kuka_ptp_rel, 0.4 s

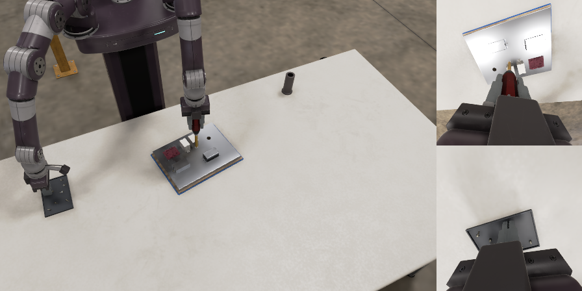R joints 37 77 19 58 -11 24 73, 425 -483 16, -2 -8 -100, -98 18 0, 2. L joints -15 49 17 88 2 25 -2, 469 73 160, -1 0 -100, -29 -96 1, 30. Torso joints 819. Base. Camera 1300 -242 1193, -55 27 -79, 42 91 2

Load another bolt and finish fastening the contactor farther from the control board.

R: GRIP(0.0)
L: PTP_REL {A1 0.10, A2 -0.29, A3 0.25, A4 0.43, A5 0.00, A6 -0.39, A7 -0.10}
L: GRIP(0.1)
